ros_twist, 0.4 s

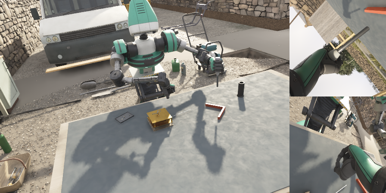R 464 28 837, 10 11 -99, -88 48 -3, 0, tips 18 40 105, 19 53 107, 7 45 63, -10 43 56, -22 42 51. L 630 373 1034, 77 64 -1, -64 77 6, 0, tips 35 -65 102, 20 -38 68, 5 -37 68, -9 -32 64, -22 -31 61. Base. Camera 1678 -369 1563, -87 16 -47, 26 96 -14

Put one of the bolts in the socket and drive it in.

right_twist: {linear: {x: 0.021, y: 0.085, z: 0.076}, angular: {x: 0.54, y: -0.42, z: -0.18}}
right_gripper: {position: 0.000}
right_thumb: {thumb_x: 0.000, thumb_y: 0.000, thumb_z: 0.000}
right_index: {index_x: 0.000, index_y: 0.000, index_z: 0.000}
right_middle: {middle_x: 0.000, middle_y: 0.000, middle_z: 0.000}
right_ring: {ring_x: 0.000, ring_y: 0.000, ring_z: 0.000}
right_little: {little_x: 0.000, little_y: 0.000, little_z: 0.000}
left_twist: {linear: {x: 0.000, y: 0.000, z: 0.000}, angular: {x: 0.00, y: 0.00, z: 0.00}}
left_gripper: {position: 0.000}
left_thumb: {thumb_x: 0.000, thumb_y: 0.004, thumb_z: 0.003}
left_index: {index_x: 0.000, index_y: 0.000, index_z: 0.000}
left_middle: {middle_x: 0.000, middle_y: 0.000, middle_z: 0.000}
left_ring: {ring_x: 0.000, ring_y: 0.000, ring_z: 0.000}
left_little: {little_x: 0.000, little_y: 0.000, little_z: 0.000}
cmd_vel: {linear: {x: 0.000, y: 0.000}, angular: {z: 0.000}}
